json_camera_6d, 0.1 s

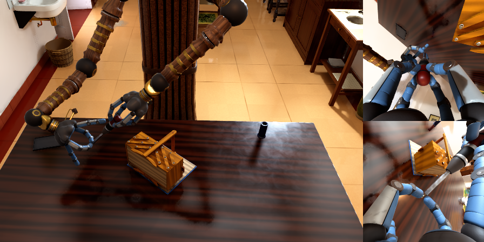R -427 112 1466, 83 45 33, 7 50 -86, 9, tips 0 -14 163, 143 0 160, 0 14 163, -143 0 160. L -302 0 1408, -75 59 30, 65 55 52, 28, tips 0 23 177, 22 -1 177, 0 -24 178, -24 0 178. Base. Camera 1982, 2 -75 -66
{"right": {"position": [-0.427, 0.112, 1.466], "rotation": [0.555, -0.737, -0.387, 0.068, 0.503, -0.861], "gripper": 0.009, "thumb": [0.000, -0.014, 0.163], "index": [0.143, 0.000, 0.160], "middle": [0.000, 0.014, 0.163], "ring": [-0.143, 0.000, 0.160]}, "left": {"position": [-0.302, 0.000, 1.408], "rotation": [-0.140, -0.584, 0.800, 0.651, 0.554, 0.519], "gripper": 0.028, "thumb": [0.000, 0.023, 0.177], "index": [0.022, -0.001, 0.177], "middle": [0.000, -0.024, 0.178], "ring": [-0.024, 0.000, 0.178]}, "base": [0.000, 0.000, 0.000]}

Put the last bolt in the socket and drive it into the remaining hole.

{"right": {"position": [-0.427, 0.111, 1.466], "rotation": [0.555, -0.737, -0.386, 0.068, 0.503, -0.861], "gripper": 0.009, "thumb": [0.000, -0.014, 0.163], "index": [0.145, 0.000, 0.157], "middle": [0.000, 0.015, 0.163], "ring": [-0.146, 0.000, 0.158]}, "left": {"position": [-0.302, -0.001, 1.408], "rotation": [-0.141, -0.583, 0.800, 0.649, 0.556, 0.519], "gripper": 0.013, "thumb": [0.003, -0.004, 0.160], "index": [-0.017, -0.002, 0.149], "middle": [0.000, 0.019, 0.146], "ring": [0.014, -0.001, 0.151]}, "base": [0.000, 0.000, 0.000]}
